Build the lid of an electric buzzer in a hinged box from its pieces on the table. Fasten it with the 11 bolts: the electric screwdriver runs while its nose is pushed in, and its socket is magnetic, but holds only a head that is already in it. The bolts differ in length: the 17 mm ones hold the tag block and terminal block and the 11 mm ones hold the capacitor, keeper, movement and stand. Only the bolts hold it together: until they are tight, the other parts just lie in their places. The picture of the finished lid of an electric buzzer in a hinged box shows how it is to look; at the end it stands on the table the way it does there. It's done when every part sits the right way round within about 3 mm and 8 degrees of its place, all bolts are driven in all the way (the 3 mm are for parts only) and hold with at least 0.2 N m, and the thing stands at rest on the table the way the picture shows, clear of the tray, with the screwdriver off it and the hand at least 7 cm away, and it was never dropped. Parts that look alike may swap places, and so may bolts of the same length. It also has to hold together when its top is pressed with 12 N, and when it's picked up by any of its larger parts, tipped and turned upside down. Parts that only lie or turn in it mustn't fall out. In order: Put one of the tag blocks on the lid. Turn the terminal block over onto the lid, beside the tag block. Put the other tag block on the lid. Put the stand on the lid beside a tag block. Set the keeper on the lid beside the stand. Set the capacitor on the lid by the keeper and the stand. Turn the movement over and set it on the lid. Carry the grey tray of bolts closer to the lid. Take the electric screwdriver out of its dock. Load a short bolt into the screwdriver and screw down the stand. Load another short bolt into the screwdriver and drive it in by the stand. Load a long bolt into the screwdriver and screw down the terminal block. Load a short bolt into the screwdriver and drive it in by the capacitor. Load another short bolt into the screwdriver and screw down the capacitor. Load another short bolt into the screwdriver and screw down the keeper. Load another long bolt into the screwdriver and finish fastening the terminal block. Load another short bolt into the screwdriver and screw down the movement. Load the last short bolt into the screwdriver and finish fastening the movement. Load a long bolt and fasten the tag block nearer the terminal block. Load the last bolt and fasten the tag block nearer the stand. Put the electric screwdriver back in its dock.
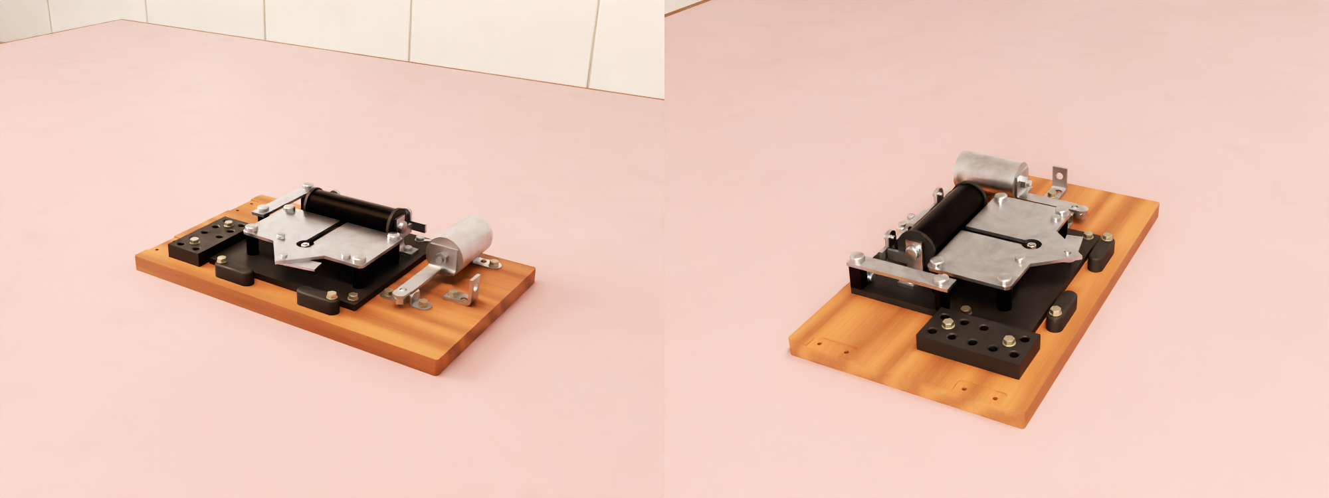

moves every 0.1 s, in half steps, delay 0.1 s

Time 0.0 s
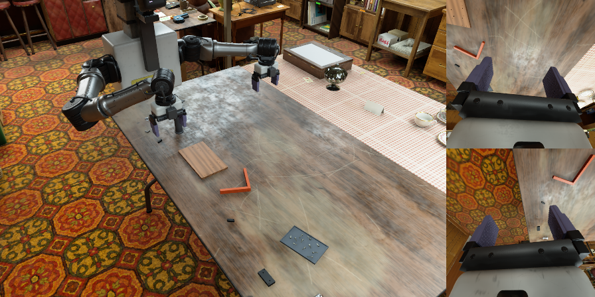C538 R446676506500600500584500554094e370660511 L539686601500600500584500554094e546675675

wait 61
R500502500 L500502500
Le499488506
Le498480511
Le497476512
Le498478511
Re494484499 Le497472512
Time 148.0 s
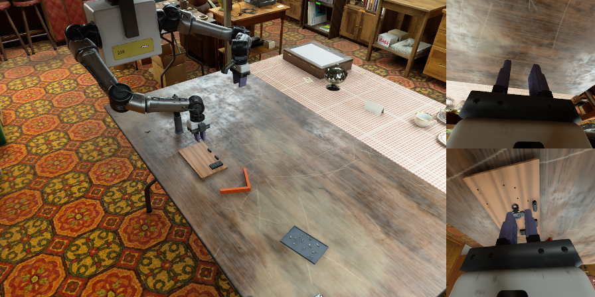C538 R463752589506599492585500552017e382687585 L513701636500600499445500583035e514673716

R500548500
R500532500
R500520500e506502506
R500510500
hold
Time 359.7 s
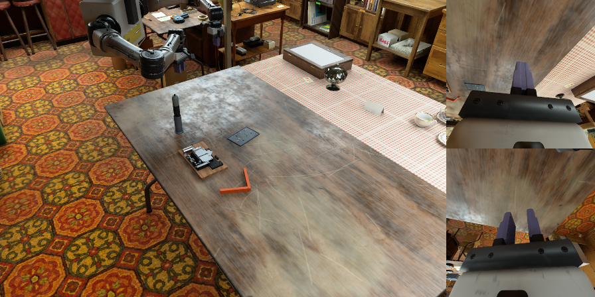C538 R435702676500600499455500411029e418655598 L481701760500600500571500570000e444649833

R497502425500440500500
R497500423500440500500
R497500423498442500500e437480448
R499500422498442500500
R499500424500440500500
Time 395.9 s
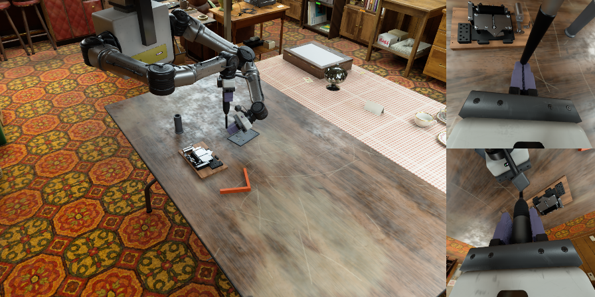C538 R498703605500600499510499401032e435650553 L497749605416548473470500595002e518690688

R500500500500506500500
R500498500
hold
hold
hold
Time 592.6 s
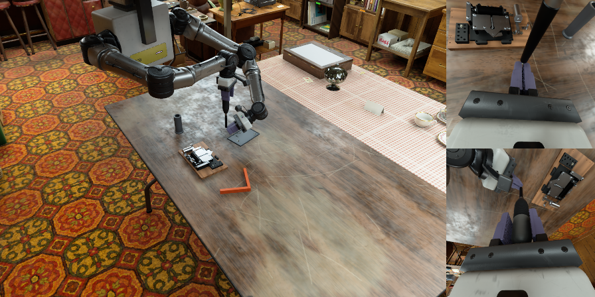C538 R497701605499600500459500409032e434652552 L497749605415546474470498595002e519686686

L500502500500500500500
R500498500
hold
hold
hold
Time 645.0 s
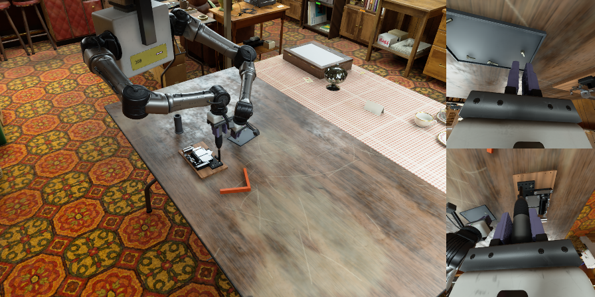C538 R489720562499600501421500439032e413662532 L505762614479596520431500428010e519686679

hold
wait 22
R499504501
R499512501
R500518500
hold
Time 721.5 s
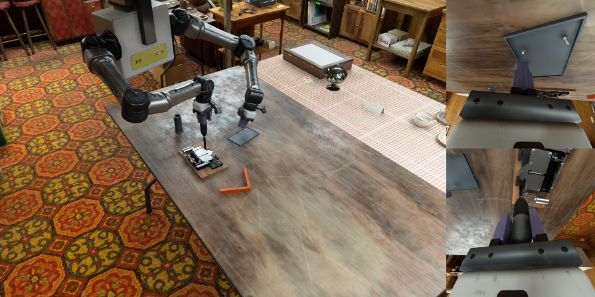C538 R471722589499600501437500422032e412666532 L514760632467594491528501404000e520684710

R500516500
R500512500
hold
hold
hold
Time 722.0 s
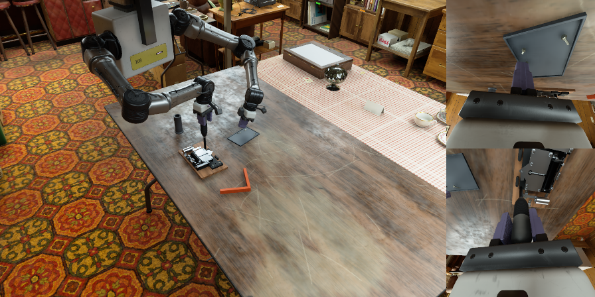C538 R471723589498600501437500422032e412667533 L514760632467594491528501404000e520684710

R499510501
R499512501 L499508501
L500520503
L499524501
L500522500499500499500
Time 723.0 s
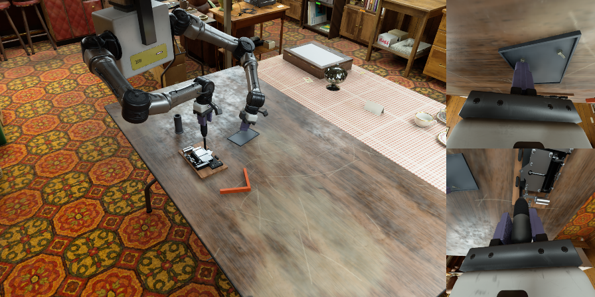C538 R471724589498600501437500422032e412667533 L517765631467594491528500404000e519686708

R499510499 L501482499
L499478501
R499512499 L499480501
L499488501
hold
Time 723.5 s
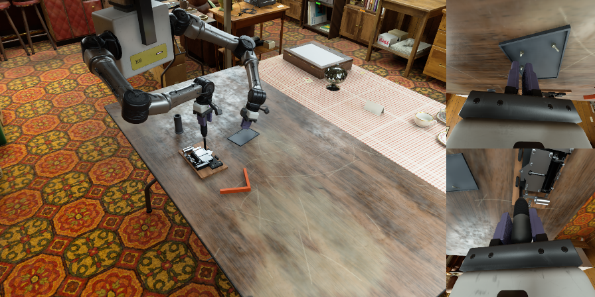C538 R471724589498600501437500422032e412667533 L518760631468594491528500404010e520684709

R499510501
hold
R499510501
hold
hold
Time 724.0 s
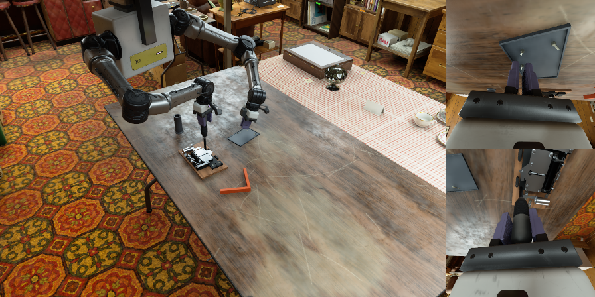C538 R471724589498600501437500422032e412667533 L518760631467594491528500404010e520684709

R499512499
hold
hold
hold
R499510501
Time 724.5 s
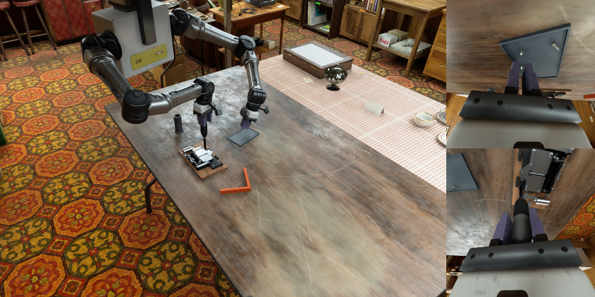C538 R471724589498600501437500422032e412667533 L518760631467594491528500404010e520684709

hold
hold
hold
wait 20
L499500501500500500503
L497502503500502497500
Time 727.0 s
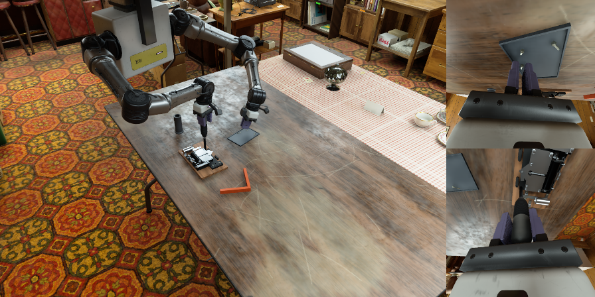C538 R471724589498600501437500422032e412667533 L518760631467594491528500404010e520684709

L494506503502502493500
L494508503502502493496
L494506503502502496500
hold
L499502501501500499500
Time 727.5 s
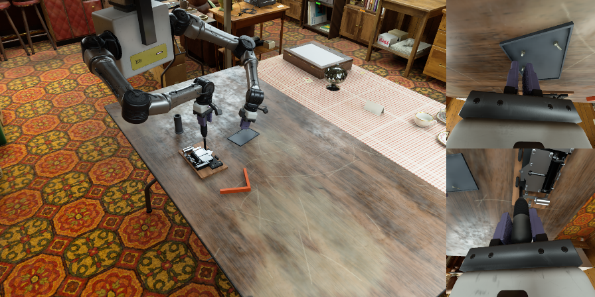C538 R471724589498600501437500422032e412667533 L517761631471595492527500404008e520684709

hold
hold
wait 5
R499512499
hold
hold
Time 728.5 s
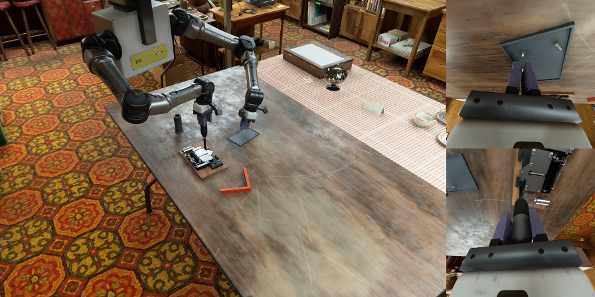C538 R471724589498600501437500422032e412667533 L517762631472596493527500404008e520684709

L499500501
hold
hold
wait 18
L499506501
L499518501
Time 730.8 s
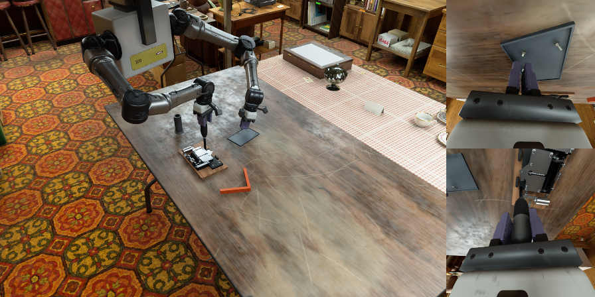C538 R471724589498600501437500422032e412667533 L517762631472596493527500404008e520684709

L499524501
L499522501
L500514500
L500508500
L500504500
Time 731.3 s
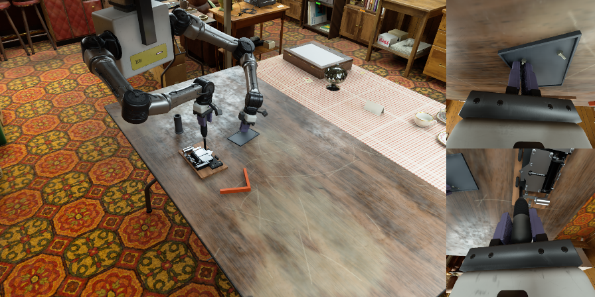C538 R471724589498600501437500422032e412667533 L516766631472596493527500404008e519686708

hold
L499504501500500500493
hold
hold
L500504503
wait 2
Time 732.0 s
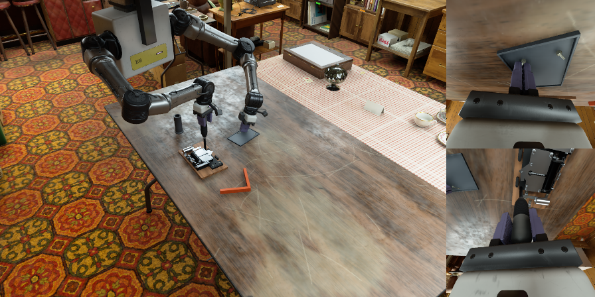C538 R471724589498600501437500422032e412668533 L516766631472596492526500404002e519687707

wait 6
L500488503
L500464503
L497446494490506495500
L489444486479516489500
L477460478469526482500
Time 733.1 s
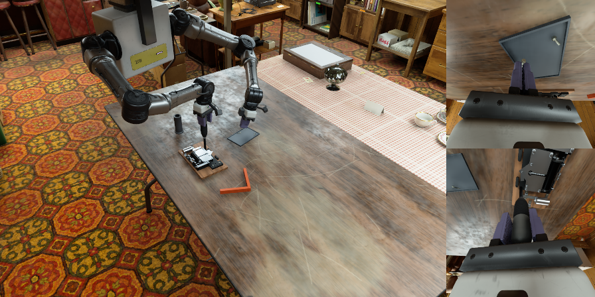C538 R471724589498600501437500422032e412668533 L516758631474596489523495403002e520684710

L473478471464530476500e498490524
L471492469460532472500
L471496469460534469500
L470496471461532465500
L471494469464532462500
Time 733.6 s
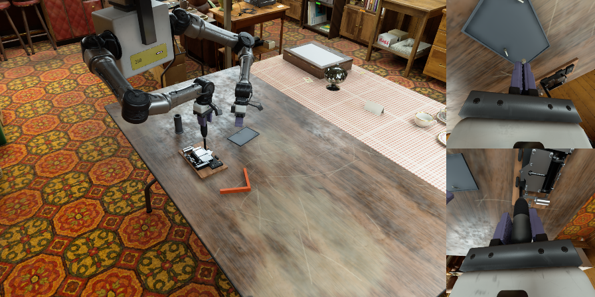C538 R471724589498600501437500422032e412667533 L509754623490592463490462408002e519682716

L471492469466530461500
L470492471467528459500
L471492472470526457500
L473492471472526452500
L473492468473524451500
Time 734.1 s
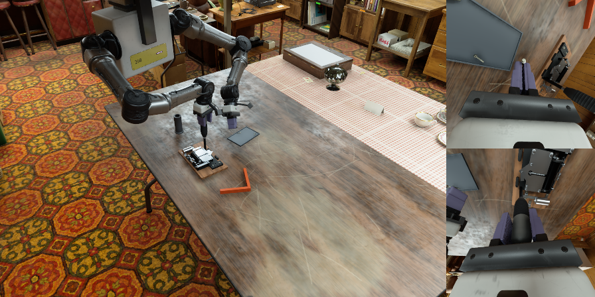C538 R471724589498600501437500422032e412667533 L502752615509578438451449429002e515688719

L471492469475522450500
L473490471476518448500
L473490474478516447500
L475492477480514453500
L481494482487510463500
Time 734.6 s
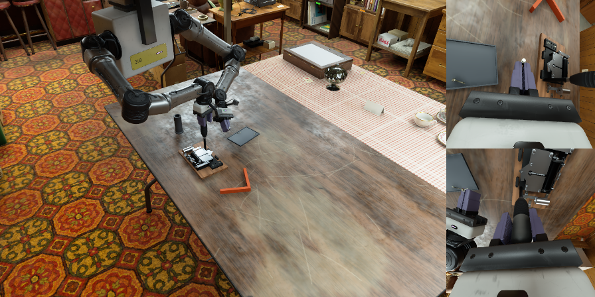C538 R471724589498600501437500422032e412667533 L495750607527554420420466451002e506700719

L489496488492504477500
hold
hold
L500500503500500500500
hold
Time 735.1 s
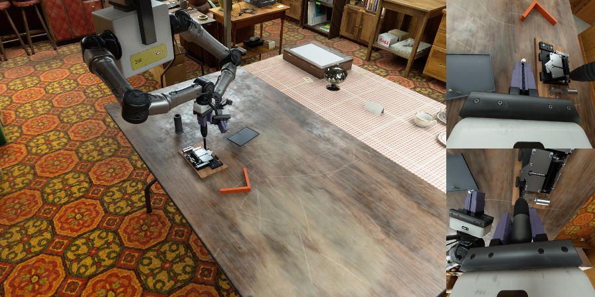C538 R471724589498600501437500422032e412667533 L493749605531546417414475455002e502705719

hold
hold
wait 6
Re496516501
hold
hold
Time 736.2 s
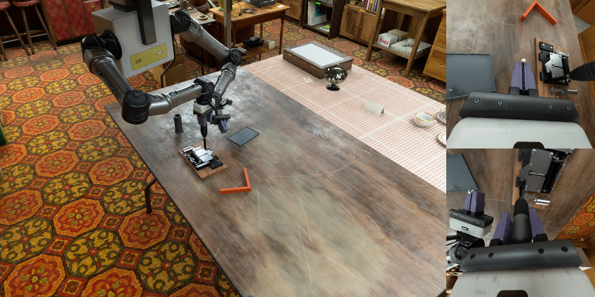C538 R471724589498600501437500422032e412668533 L493749605531546417414476455002e502705719

R499510501
hold
R499508501500498500500
R500502500500492500500
R499492501500492500500
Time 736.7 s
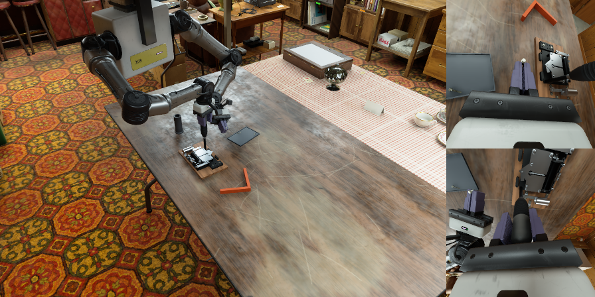C538 R471724589498600501438500421032e412669533 L493749605531546417414476455002e502705719

R499482501
R499480499
hold
L501500499
hold
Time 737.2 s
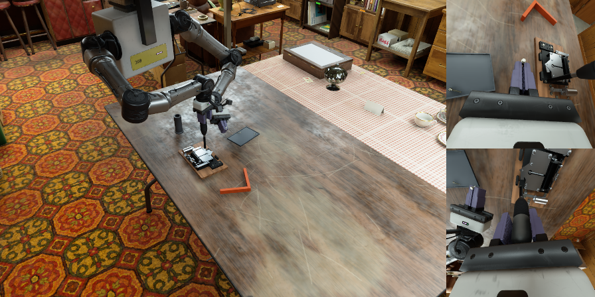C538 R471721589498600501441500420032e412667532 L493749605531546417414476455002e502705719

hold
hold
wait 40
R500490500
R500466500
R500442500
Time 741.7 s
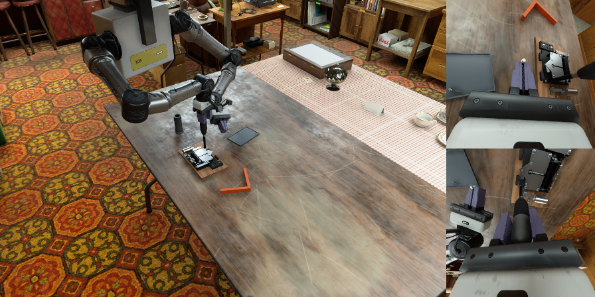C538 R471720589498600501441500420032e412666532 L493749605531546417414476455002e502705719

R500422500
R503410503
R508408506
R522418512
R551450529
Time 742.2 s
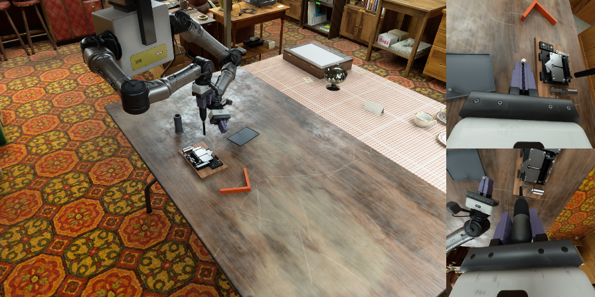C538 R472699590498600501441500420032e414656531 L493749605531546417414476455002e502705719

R579480544
R593496552e573490569
R589500548 L500500500
R572506539
R550512527
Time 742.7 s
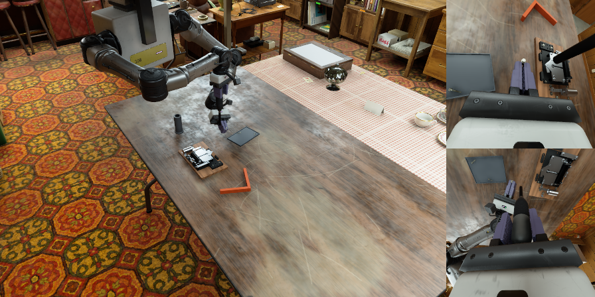C538 R492695601498600501441499420032e429651545 L493749605531546417414476454002e502705719

R526516514
R513518505
hold
hold
hold
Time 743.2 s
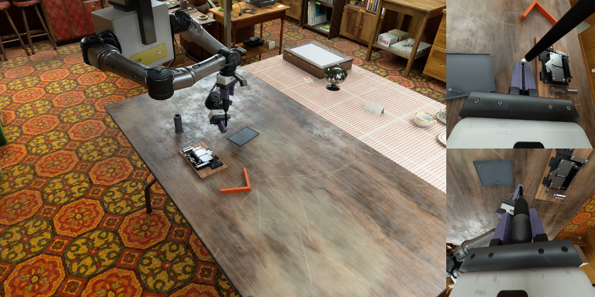C538 R497698604498600501441499420032e434653551 L493749605531546417414476455002e502705719

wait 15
R500502500
R499506499
R499508499
R499508499
R500508500
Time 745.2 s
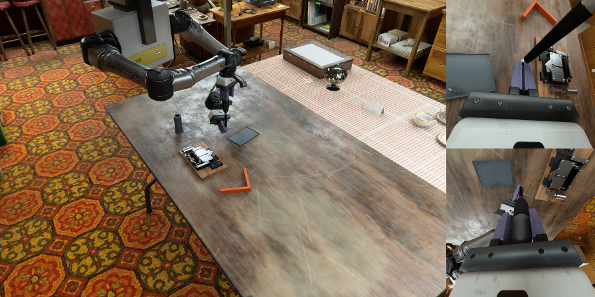C538 R497700603498600501441500420032e434654551 L493749605531546417414476455002e502705719

R500506500
R503504500
L500498500
R504502502
R504500502
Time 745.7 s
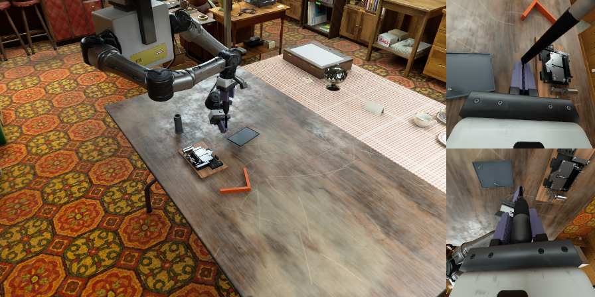C538 R497701603498600501441500420032e434655551 L493749605531546417414476454002e502705719

R504500502 L503498500503500492500
L504498502509500478500
R500500500 L506498503514502471500
R499500499 L507498502514502471500
L507498502509500478500
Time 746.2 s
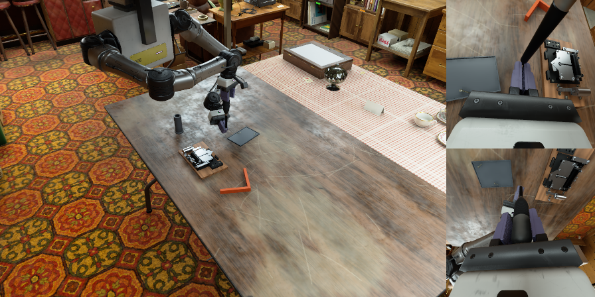C538 R498701604497600501441499420032e434655552 L494749606538547420412492454002e502705717

hold
L501498501502500496500
L500498500
hold
hold
hold
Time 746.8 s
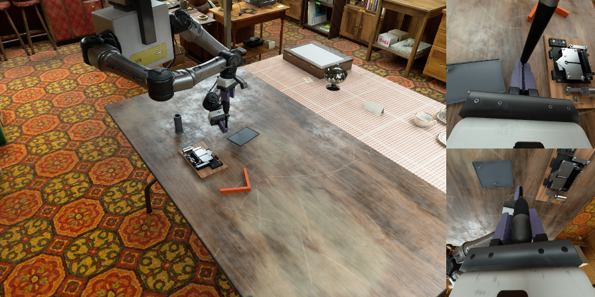C538 R497701603498600501441499420032e434655552 L495749606541546422411500454002e503705716

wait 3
R500500500500504500500
R497502500500520500500
R494502500501534499500
R494502500501540499500
R497502500501540501500e497500494
R499502499501540501500
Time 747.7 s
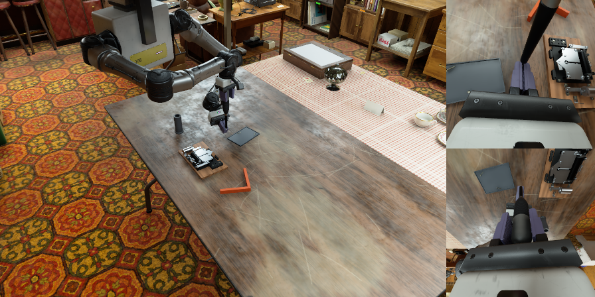C538 R497701603499600501426500433032e433656551 L495749606541547422411500454001e503705716

R496500498501540501500
R496500498501540499500
R497502500503540500500
R497502500501540501500
R499500499500538500500
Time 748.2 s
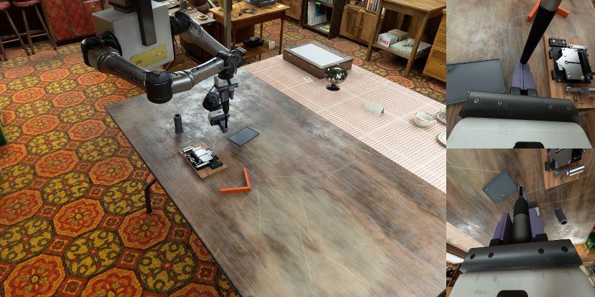C538 R496702603500600502407500464032e432656550 L495749606541546421411500454000e503706716

R497500500500538500500
R497498500503540500500
R497498500501540501500
R497498500500540500500
R496498501500538500500
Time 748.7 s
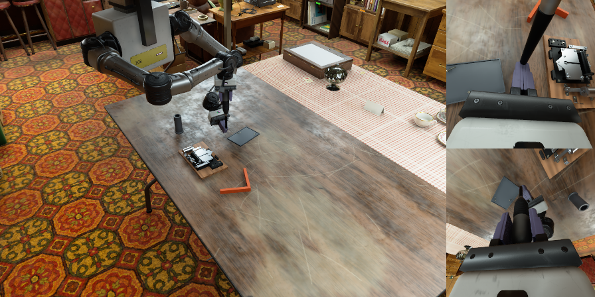C538 R496702602500600502400500499032e432658549 L495749606541546421411500454000e503706716

R497498500500540500500
R497498500501540501500
R497498500501538501500
R497498503500538500500
R497498503500530500500
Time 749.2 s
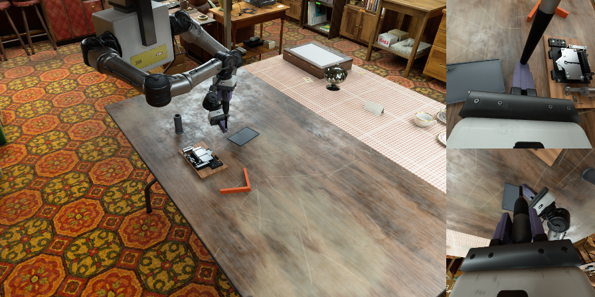C538 R495702602501600502406500535032e431659549 L495749606541546421411500454000e503706716

R500498500500510500500e499494499
R501500499503494500500
hold
R500500500500496500500
hold
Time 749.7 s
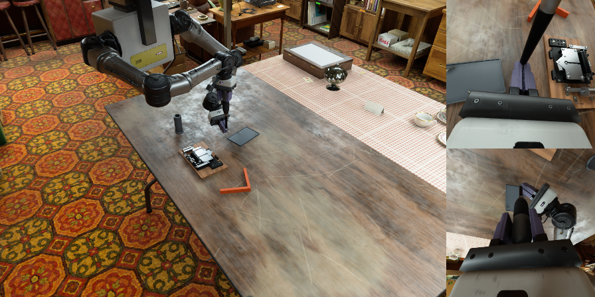C538 R495702602501600502410500544032e431659549 L495749606541546422411500454002e503706716

hold
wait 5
R500498500500494500500
R503498500500480500500
R504498499501466501500
R504498499501460501500
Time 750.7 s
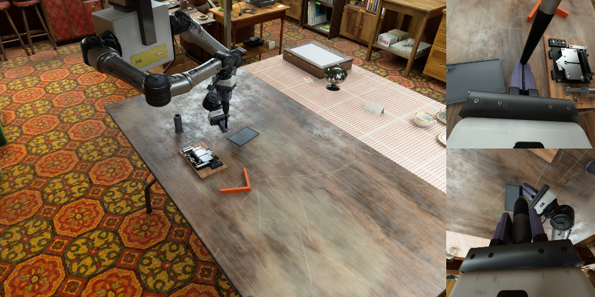C538 R495702602501600502407500537032e431659549 L495749606541546421411500454002e503706716

R503498500501460499500
R503498500500460500500
R503498500500460500500
R504498502500462500500
R503498500500470500500
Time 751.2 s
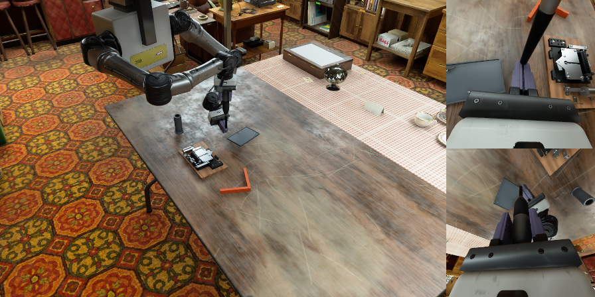C538 R496702602500600502400500502032e432658549 L495749606541546421411500454001e503706716

R503498500500490500500
R500498500500506500500
R500498500500508500500
hold
hold
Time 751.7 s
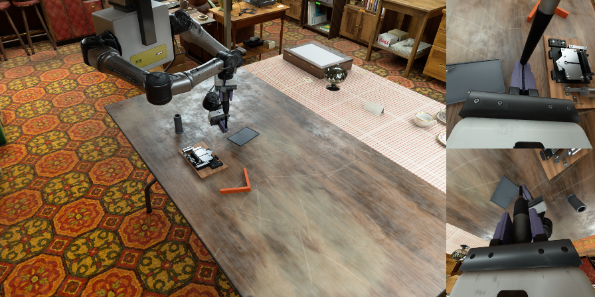C538 R496702602499600502400500493032e432658550 L495749606541546421411500454002e503706716

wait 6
L500502500500500500515
L500502500500500500508
hold
hold
hold
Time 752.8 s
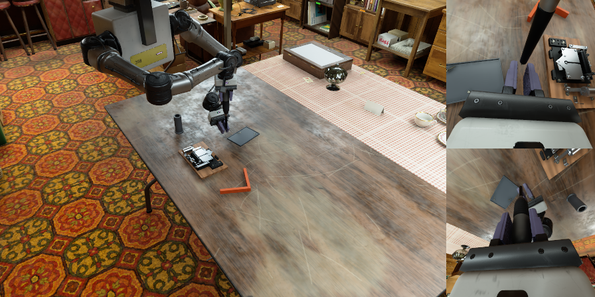C538 R496702602499600502400500493032e432658550 L495749606541546421411500454017e503706716

hold
hold
hold
hold
hold
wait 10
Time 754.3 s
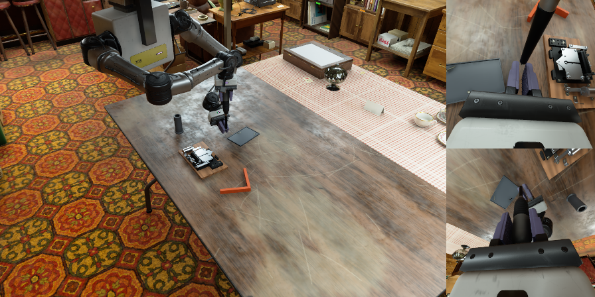C538 R496702602499600502400500493032e432658550 L495749606541546421411500454010e503706716

hold
hold
hold
hold
hold
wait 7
